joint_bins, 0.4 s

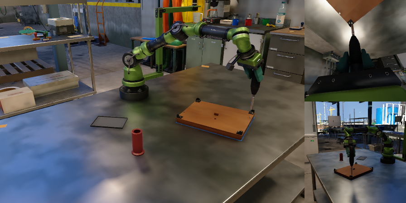R joints -28 56 -43 45 -82 -99 126, 578 244 202, 10 55 -83, -99 17 -1, 38. Camera 1079 -730 534, -71 57 -40, 63 78 -2

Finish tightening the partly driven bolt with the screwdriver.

133 133 130 121 129 127 129 76
